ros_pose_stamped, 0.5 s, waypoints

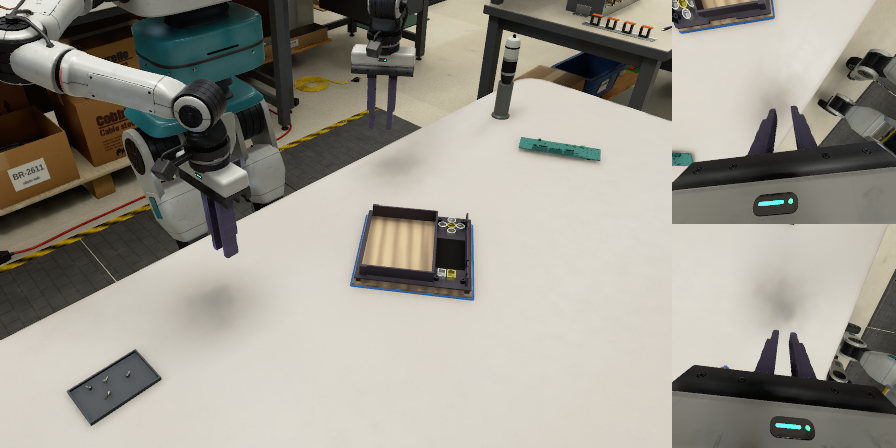R 545 -283 98, 0 1 -100, -100 -6 0, 20. L 443 195 123, 0 -1 -100, -78 -63 0, 27. Base. Camera 1239 -638 718, -60 52 -61, 67 75 -1
right_pose: {position: {x: 0.5449, y: -0.2832, z: 0.0981}, orientation: {x: -0.727, y: 0.686, z: 0.001, w: 0.003}}
right_gripper: {position: 0.0199}
left_pose: {position: {x: 0.4435, y: 0.1946, z: 0.1231}, orientation: {x: 0.902, y: -0.431, z: 0.003, w: 0.004}}
left_gripper: {position: 0.0269}
base: {forward: 0.0000, left: 0.0000, turn_left: 0.000}

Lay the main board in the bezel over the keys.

right_pose: {position: {x: 0.5396, y: -0.2913, z: 0.0964}, orientation: {x: -0.726, y: 0.688, z: 0.004, w: 0.003}}
left_pose: {position: {x: 0.4463, y: 0.1870, z: 0.1223}, orientation: {x: 0.897, y: -0.442, z: 0.002, w: 0.004}}
base: {forward: 0.1389, left: -0.0126, turn_left: -0.176}
